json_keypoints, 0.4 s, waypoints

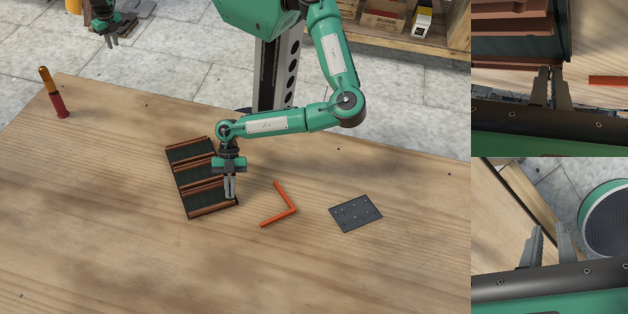R 431 -440 159, 0 0 -100, -100 5 0, 18. L 630 350 46, 51 46 -72, -67 74 0, 6. Base. Camera 1186 827 1122, -49 -40 -77, -64 77 0
{"right": {"points": [430.7, -440.1, 279.5, 449.8, -441.5, 159.5, 411.8, -439.5, 159.5]}, "left": {"points": [568.8, 294.6, 132.9, 621.7, 359.4, 45.9, 639.2, 339.9, 46.0]}, "base": [0.0, 0.0, 0.000]}

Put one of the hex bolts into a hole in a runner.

{"right": {"points": [430.6, -440.0, 279.5, 449.7, -441.4, 159.5, 411.6, -439.5, 159.5]}, "left": {"points": [568.3, 294.3, 127.7, 621.6, 358.7, 40.6, 638.3, 340.0, 40.7]}}
